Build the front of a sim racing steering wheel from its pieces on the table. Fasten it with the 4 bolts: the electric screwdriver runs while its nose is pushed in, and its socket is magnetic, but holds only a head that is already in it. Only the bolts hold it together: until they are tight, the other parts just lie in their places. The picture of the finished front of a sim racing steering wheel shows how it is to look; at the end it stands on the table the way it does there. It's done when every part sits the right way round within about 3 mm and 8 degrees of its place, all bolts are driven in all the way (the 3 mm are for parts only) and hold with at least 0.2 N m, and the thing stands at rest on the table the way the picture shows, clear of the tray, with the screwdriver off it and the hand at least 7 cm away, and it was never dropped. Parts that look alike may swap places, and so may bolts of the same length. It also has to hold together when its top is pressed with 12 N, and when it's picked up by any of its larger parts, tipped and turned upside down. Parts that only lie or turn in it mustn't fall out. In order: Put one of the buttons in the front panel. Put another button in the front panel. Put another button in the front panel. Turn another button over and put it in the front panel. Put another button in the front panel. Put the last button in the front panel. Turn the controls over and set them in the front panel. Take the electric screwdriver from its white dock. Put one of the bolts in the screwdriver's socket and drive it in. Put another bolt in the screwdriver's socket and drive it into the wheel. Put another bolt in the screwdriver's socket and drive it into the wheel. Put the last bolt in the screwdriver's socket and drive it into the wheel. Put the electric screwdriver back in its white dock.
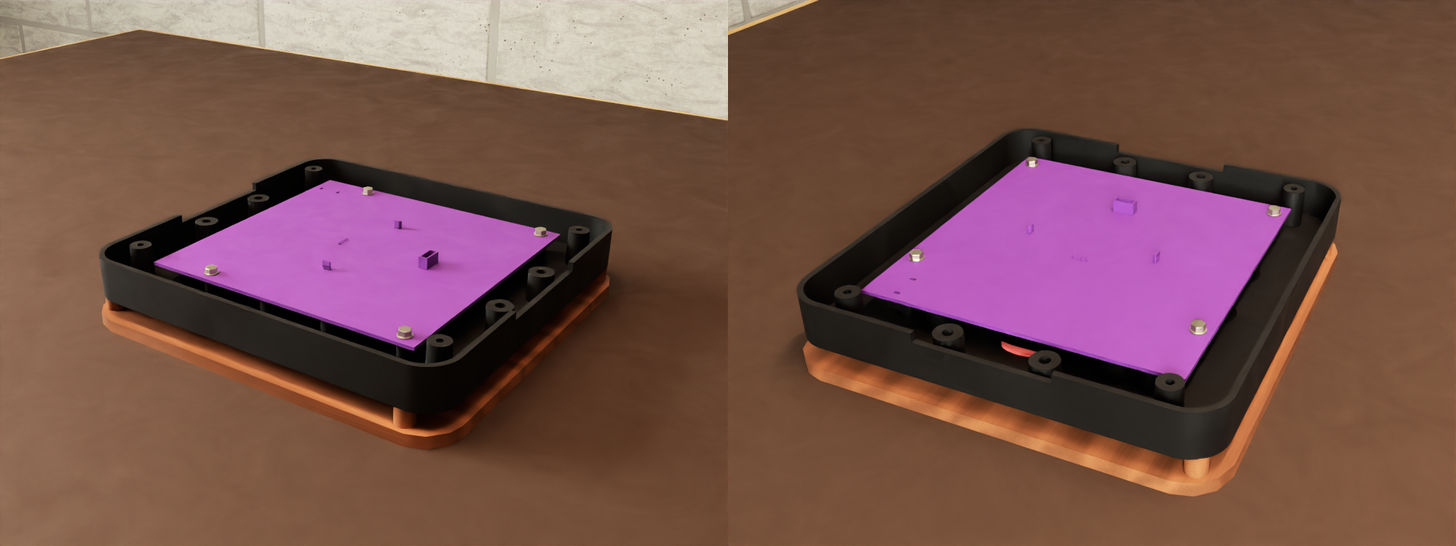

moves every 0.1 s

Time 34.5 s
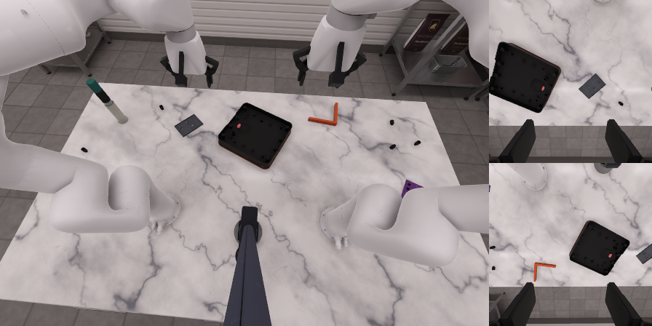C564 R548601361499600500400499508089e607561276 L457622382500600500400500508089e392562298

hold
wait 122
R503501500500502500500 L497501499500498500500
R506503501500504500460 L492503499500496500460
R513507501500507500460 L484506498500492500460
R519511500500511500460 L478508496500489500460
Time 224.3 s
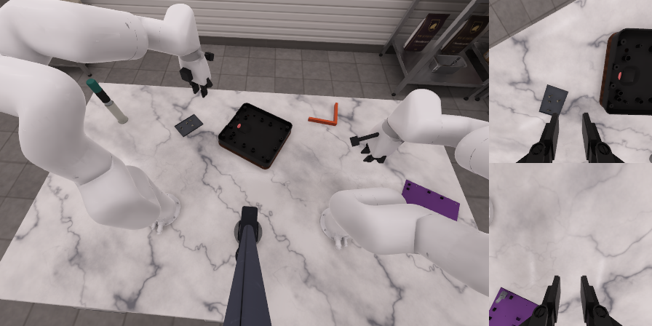C564 R617671341502600496503504600028e594565250 L453651404500600500587500451033e421557307

R542499467500512498500
R541498468499512498500
R542497467499513498500
R543497467499513498500
R543497467500513498500
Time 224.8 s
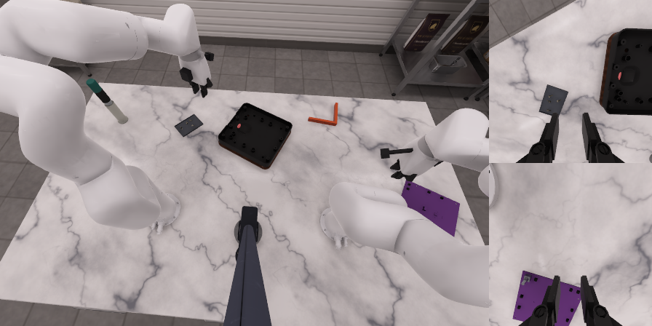C564 R638668325503600496524504597028e586567242 L455649404500600500587500451033e422556307

R543497468500512499500
R542497468500512499500
R543496467499513498500
R540499468499512498500
R539501469500511498500
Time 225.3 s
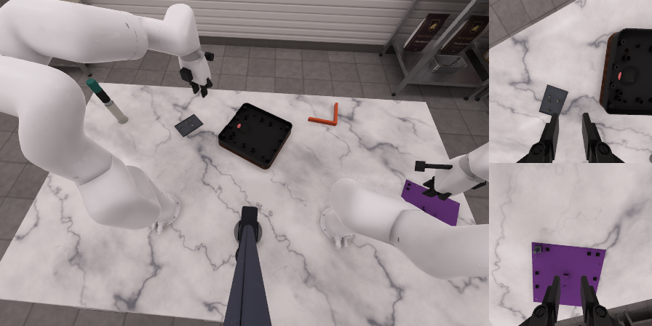C564 R661669307504600495547503588028e583566247 L453651404500600500587500451033e421557307

R532508473500510499500
R525515479500507499500
R516523487499504499500
R509528493500502499500e518492522
R503527498500501499500
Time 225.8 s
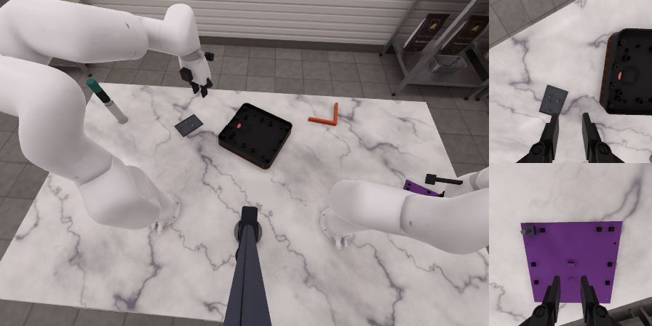C564 R671679298503600494556503583028e590562257 L453651404500600500587500451033e421557307

R500521499
R499514502
R500508501
R500504501
hold
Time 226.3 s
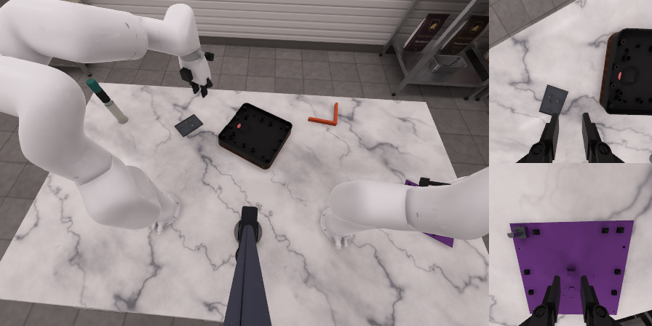C564 R671685298504600494556503583028e595560264 L453651404500600500587500451033e421557307

hold
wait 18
R500501500
R501503500
R501506500501499500500
R502508499501498499500
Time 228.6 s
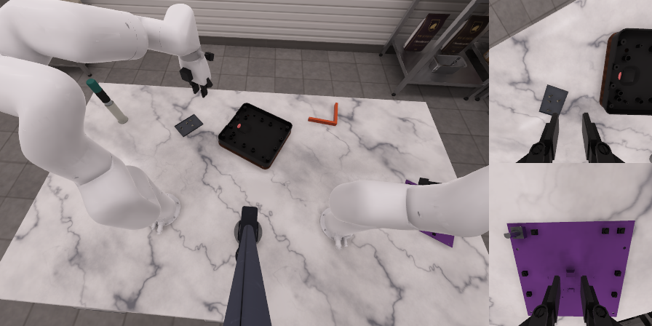C564 R671686298504600495555502583028e596560266 L453651404500600500587500451033e421557307

R501511498501498500500
R501512499501499500500
R501511499501500499500
R500509500
R500506500
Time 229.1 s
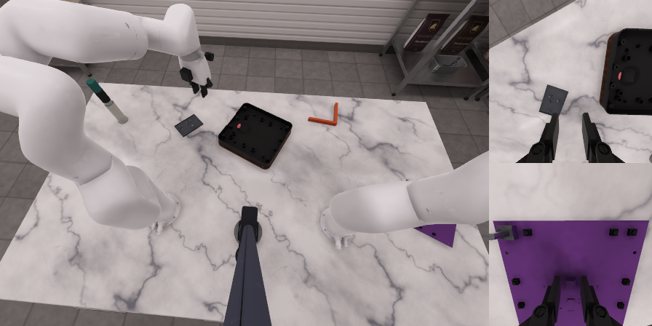C564 R671692297505600496554500584028e600559272 L453651404500600500587500451033e421557307

R501504499
hold
hold
R500500501500499500472
hold
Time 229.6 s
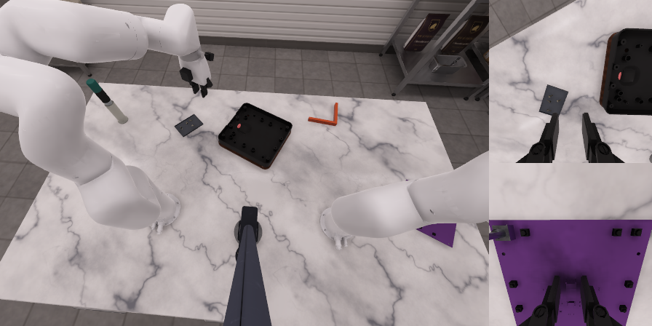C564 R671693297505600496554500584028e601559273 L453651404500600500587500451033e421557307

R500500500500500500500
hold
hold
hold
hold
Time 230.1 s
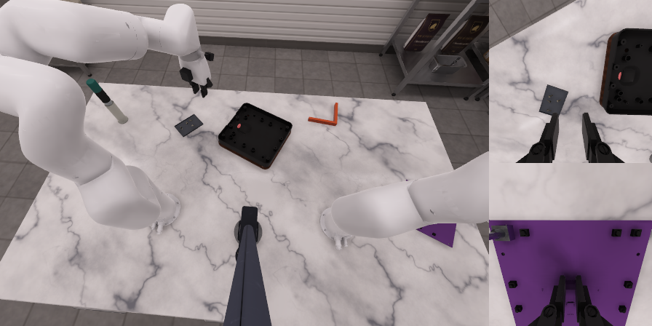C564 R671693297505600496554500584013e601559273 L453651404500600500587500451033e421557307

hold
hold
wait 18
R500497500
R500494500
R500489501
